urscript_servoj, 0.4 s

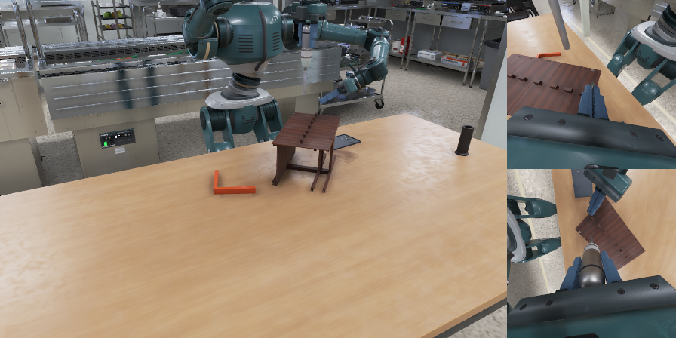R joints 116 8 -84 87 -64 100 -22, 381 35 415, 0 1 -100, 97 25 0, 34. L joints 77 54 -91 99 -39 71 -105, 379 120 210, -41 -74 -53, -78 58 -21, 2. Torso joints 403. Base. Camera 1476 -726 621, -79 41 -45, 46 89 0
servoj([2.0312, 0.1475, -1.4575, 1.5210, -1.1127, 1.7519, -0.3771]) # right
rq_move(176) # right
servoj([1.3519, 0.9477, -1.5875, 1.7206, -0.6859, 1.2443, -1.8253]) # left
rq_move(251) # left
set_torso([0.403])
set_base([0.000, 0.000, 0.0000])

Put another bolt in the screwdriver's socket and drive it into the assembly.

servoj([2.0398, 0.1441, -1.4511, 1.5087, -1.1059, 1.7623, -0.3813]) # right
rq_move(255) # right
servoj([1.3019, 0.7777, -1.6026, 1.6028, -0.4775, 1.1957, -1.6760]) # left
rq_move(255) # left
set_torso([0.398])
set_base([0.000, 0.000, 0.0002])
